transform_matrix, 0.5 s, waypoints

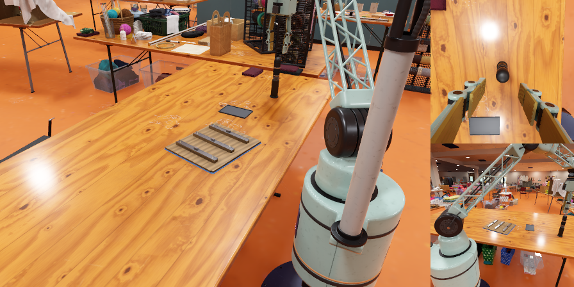R 516 -778 276, -1 1 -100, -98 20 1, 70. Base. Camera -7 943 728, 39 -77 -50, -89 -46 1
matrix: -0.197 -0.980 -0.007 0.516 -0.980 0.196 0.012 -0.778 -0.011 0.009 -1.000 0.276; gripper: 0.070
base: 0.000 0.000 0.000

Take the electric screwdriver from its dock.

matrix: -0.197 -0.980 -0.003 0.518 -0.980 0.197 -0.005 -0.792 0.005 0.002 -1.000 0.277
